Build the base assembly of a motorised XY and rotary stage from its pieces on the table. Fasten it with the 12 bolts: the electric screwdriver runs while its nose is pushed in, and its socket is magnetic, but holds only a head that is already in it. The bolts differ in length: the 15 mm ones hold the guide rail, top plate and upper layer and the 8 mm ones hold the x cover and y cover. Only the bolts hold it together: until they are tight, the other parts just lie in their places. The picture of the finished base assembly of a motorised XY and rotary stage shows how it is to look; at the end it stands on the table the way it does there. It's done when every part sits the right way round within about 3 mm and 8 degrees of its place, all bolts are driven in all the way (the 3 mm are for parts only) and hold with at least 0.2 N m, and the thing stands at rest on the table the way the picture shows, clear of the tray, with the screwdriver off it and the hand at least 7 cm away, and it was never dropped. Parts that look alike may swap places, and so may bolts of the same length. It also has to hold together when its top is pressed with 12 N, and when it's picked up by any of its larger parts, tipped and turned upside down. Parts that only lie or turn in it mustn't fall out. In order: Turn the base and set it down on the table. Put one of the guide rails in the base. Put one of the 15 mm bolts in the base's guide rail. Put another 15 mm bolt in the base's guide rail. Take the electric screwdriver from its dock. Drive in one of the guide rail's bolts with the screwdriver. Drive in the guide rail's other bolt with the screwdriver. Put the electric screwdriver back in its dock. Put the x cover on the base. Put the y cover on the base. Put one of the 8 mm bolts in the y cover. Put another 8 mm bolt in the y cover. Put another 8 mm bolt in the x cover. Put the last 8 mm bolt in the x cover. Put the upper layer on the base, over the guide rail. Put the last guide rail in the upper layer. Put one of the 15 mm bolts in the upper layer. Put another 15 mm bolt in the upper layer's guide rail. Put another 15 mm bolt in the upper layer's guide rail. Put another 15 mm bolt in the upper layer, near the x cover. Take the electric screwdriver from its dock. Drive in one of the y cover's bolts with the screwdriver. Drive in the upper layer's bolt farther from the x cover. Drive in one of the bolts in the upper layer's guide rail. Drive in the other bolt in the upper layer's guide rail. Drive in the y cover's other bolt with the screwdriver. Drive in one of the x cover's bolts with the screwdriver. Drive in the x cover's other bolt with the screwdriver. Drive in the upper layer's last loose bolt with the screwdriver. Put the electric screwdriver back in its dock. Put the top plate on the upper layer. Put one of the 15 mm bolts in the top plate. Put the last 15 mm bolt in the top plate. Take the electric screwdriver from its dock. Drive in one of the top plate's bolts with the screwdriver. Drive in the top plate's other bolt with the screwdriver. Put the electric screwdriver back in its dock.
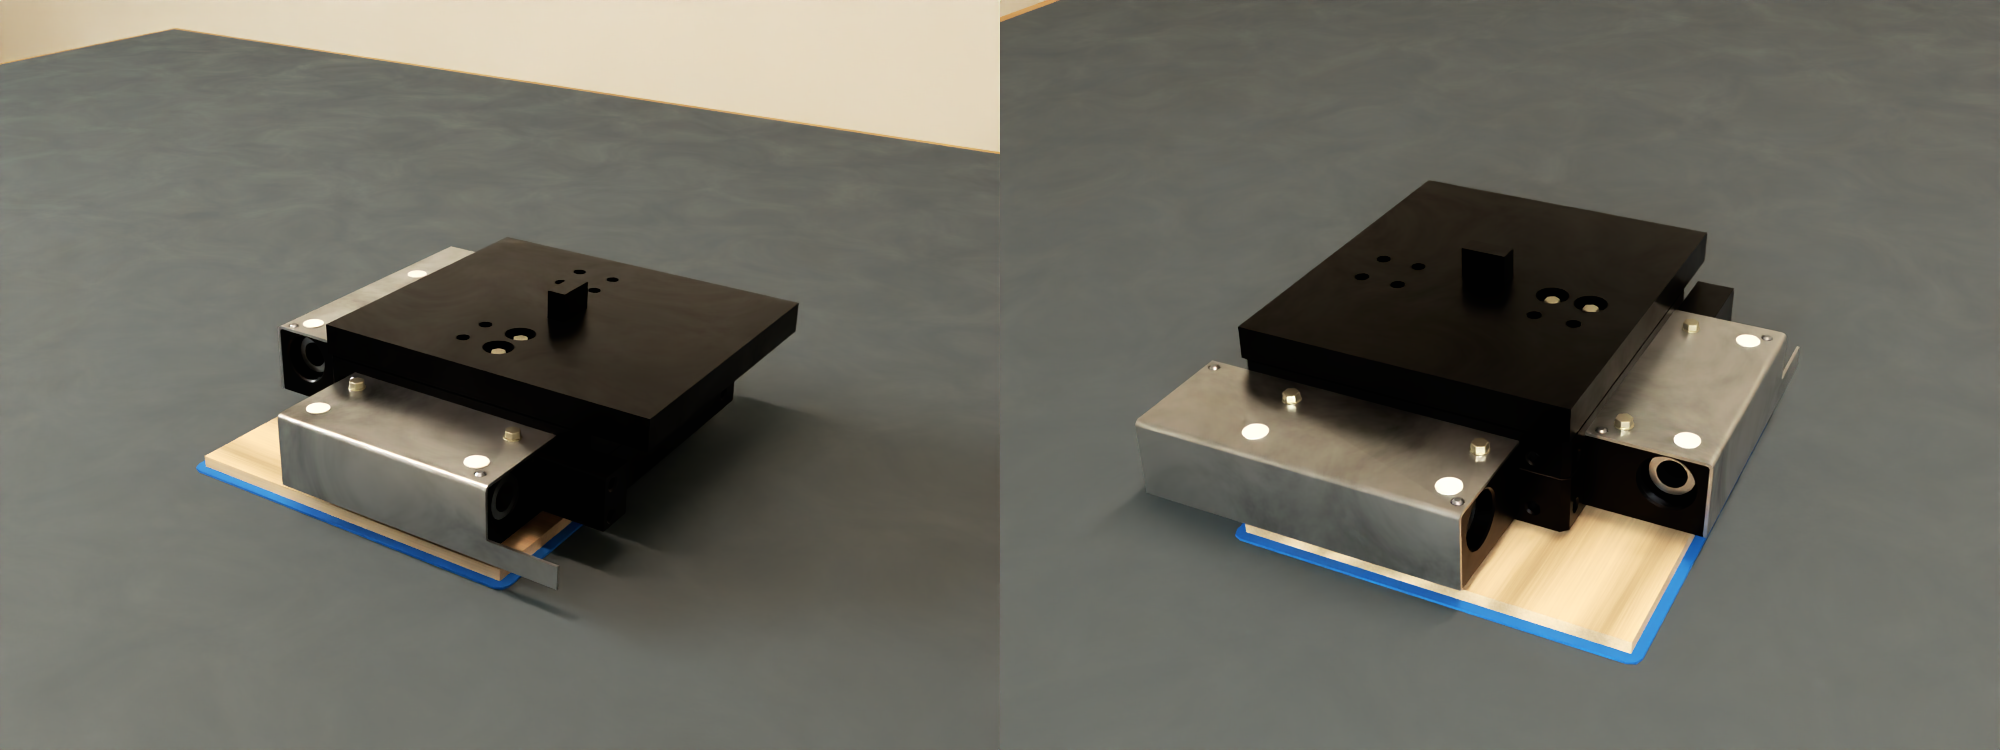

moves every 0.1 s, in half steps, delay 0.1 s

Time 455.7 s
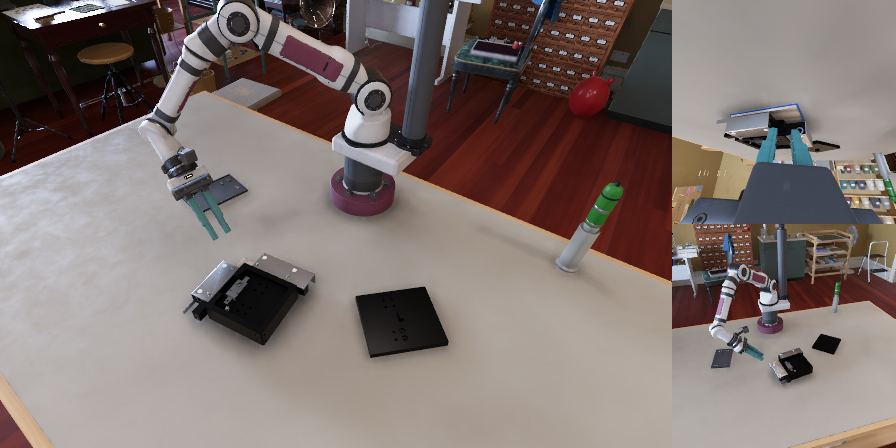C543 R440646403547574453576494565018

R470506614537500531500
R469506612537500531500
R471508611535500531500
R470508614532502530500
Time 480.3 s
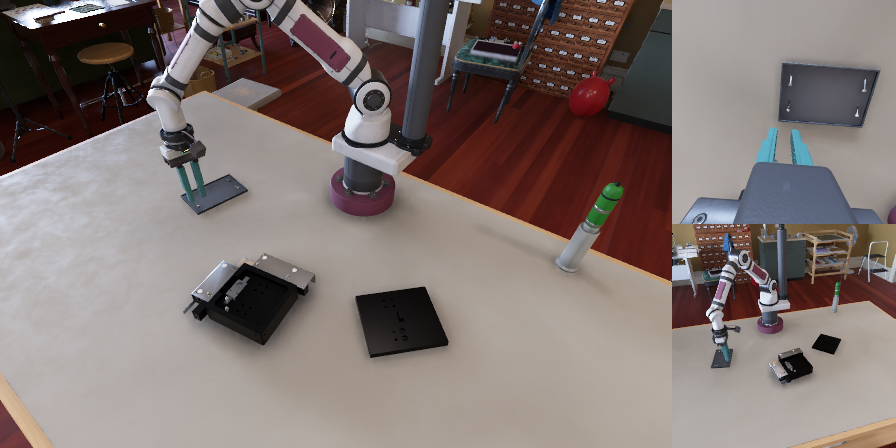C543 R417652437502600498575500566018

R495532510506500505500
R498522501
hold
hold
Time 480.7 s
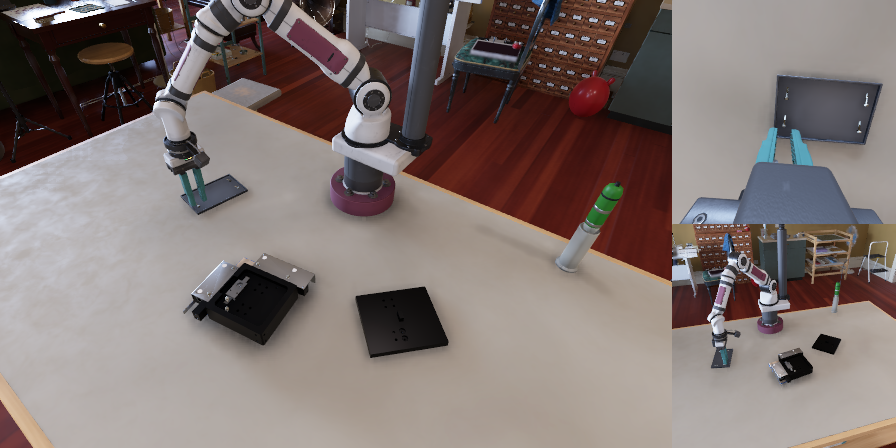C543 R416657438500600500575500566018

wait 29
R499502502500500500482
R493510504500502500500
R489516504500504500500
R492518500
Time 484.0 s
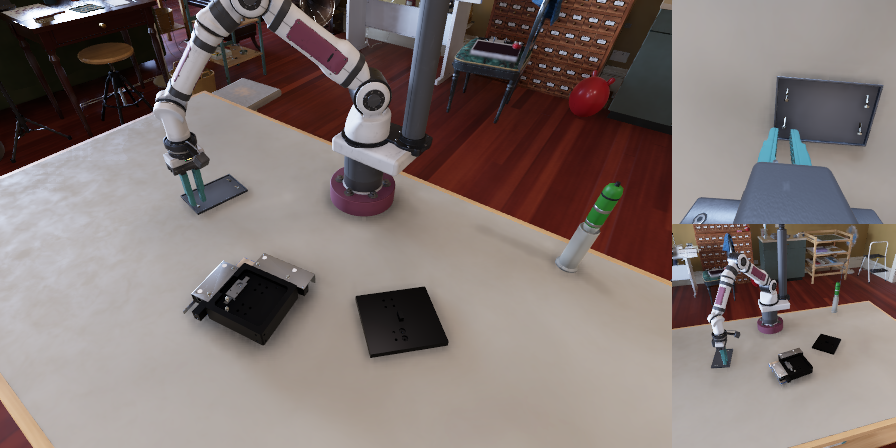C543 R415658439500600500576500565001

R498514501
R506508506
R511504515
R512504519
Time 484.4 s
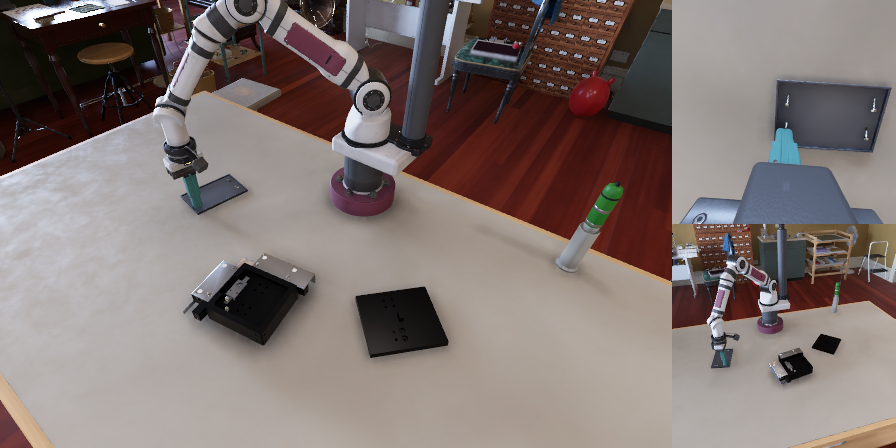C543 R415660440500600500576500565000

R512502517
R508496512
R505488503500500500518
R501482489
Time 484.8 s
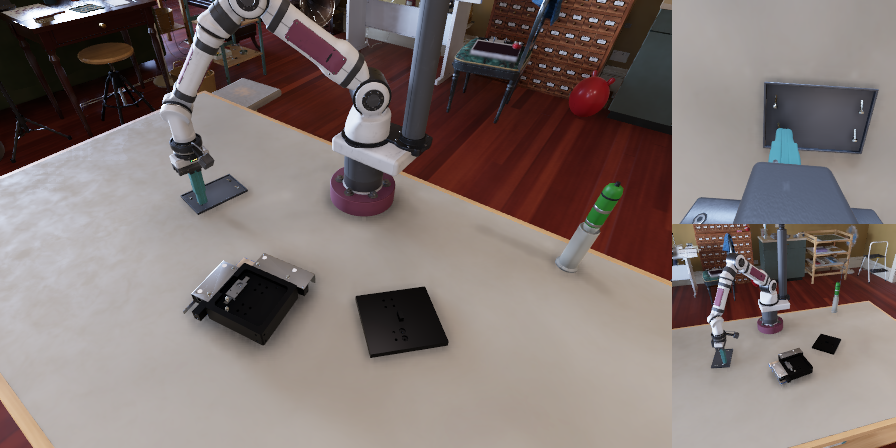C543 R417660443500600500576500565000

R499484484
hold
R499496498
hold
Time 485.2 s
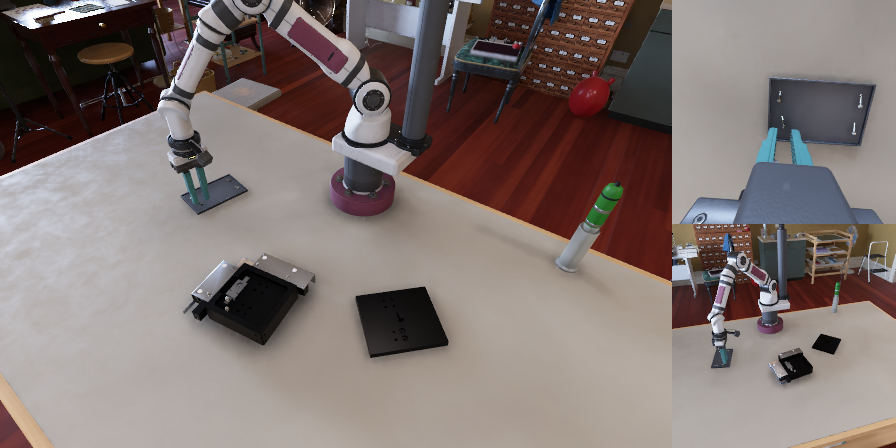C543 R417657441500600500576500565018

hold
hold
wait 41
R500502500500492500500
R500502500500482500500
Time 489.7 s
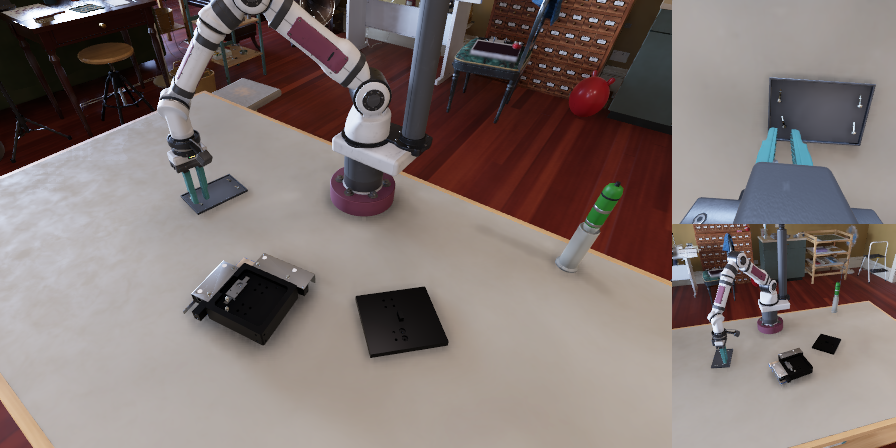C543 R417657441500600500575500566018

R501500502502470499500
R502500501502460499500
R502500501500464500500
R500500500500476500500
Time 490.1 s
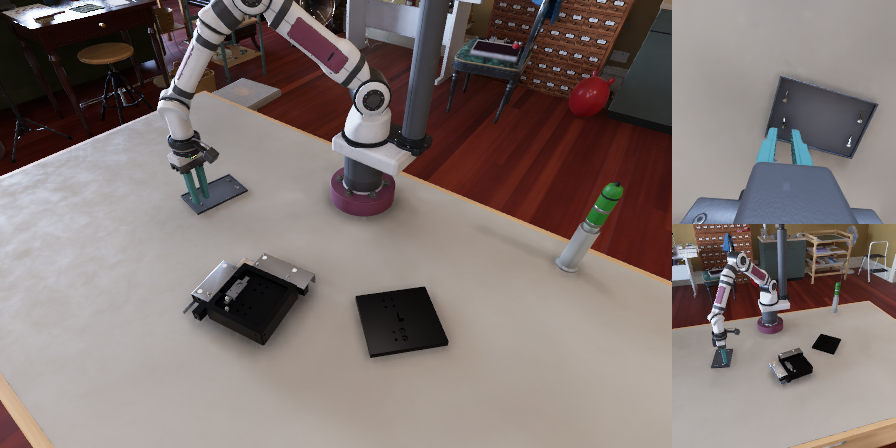C543 R417657441500600500556500583018

R500500500500488500500
hold
hold
hold
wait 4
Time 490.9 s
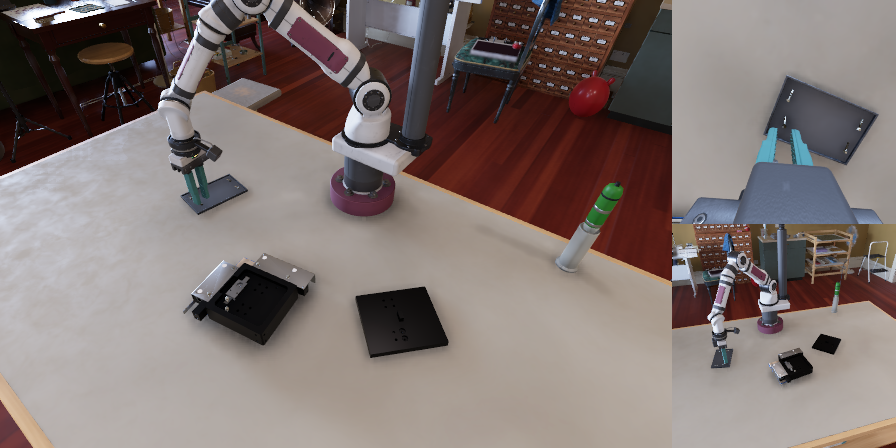C543 R417657441500600500552500586018

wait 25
R500504500500500500494
R500514500
R500520500
R502518499
R502512499
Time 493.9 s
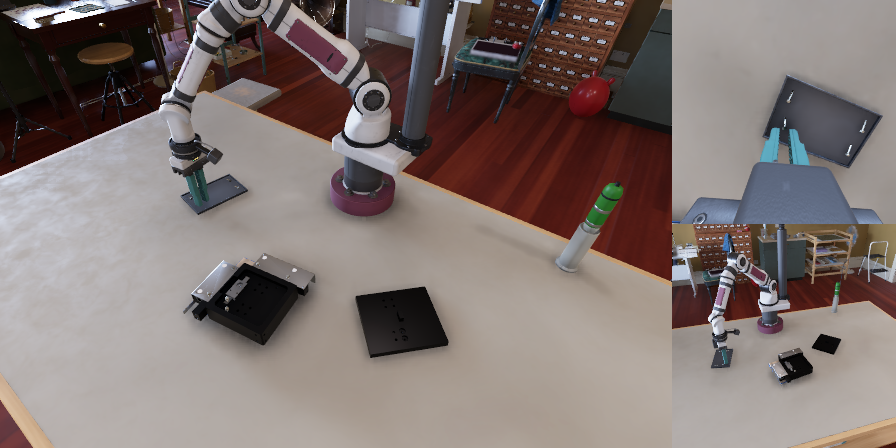C543 R417660441500600500552500586012

R500510500
R500508500
hold
hold
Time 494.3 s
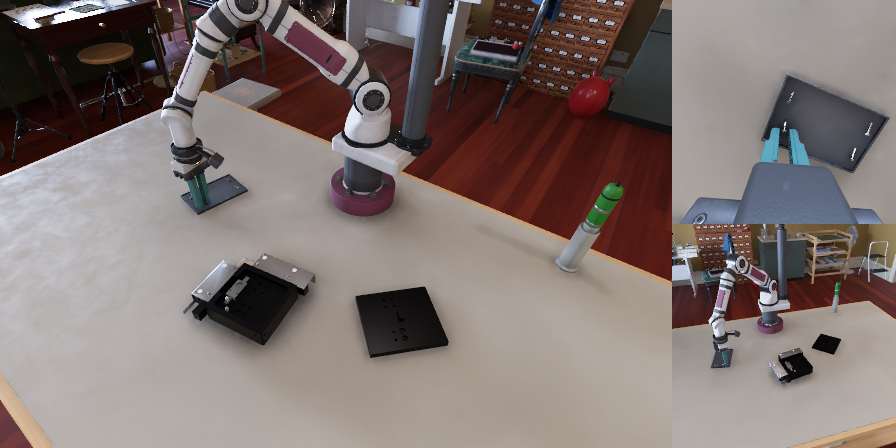C543 R417662441500600500552500586012

R500502500500500500488
hold
hold
hold
hold
